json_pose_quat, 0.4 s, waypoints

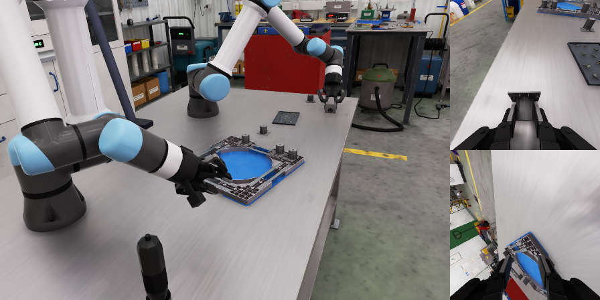R 472 -277 863, 37 67 -64, -70 -25 -67, 43. L 607 621 786, 10 -70 -71, -99 -12 -2, 27. Camera 791 -895 1283, -39 81 -43, 91 41 -4
{"right": {"position": [0.472, -0.277, 0.863], "rotation": [0.424, -0.791, 0.441, 0.000], "gripper": 0.043}, "left": {"position": [0.607, 0.621, 0.786], "rotation": [0.246, 0.691, -0.614, 0.290], "gripper": 0.027}}

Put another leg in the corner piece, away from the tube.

{"right": {"position": [0.444, -0.374, 0.865], "rotation": [0.382, -0.856, 0.337, -0.089], "gripper": 0.041}, "left": {"gripper": 0.014}}
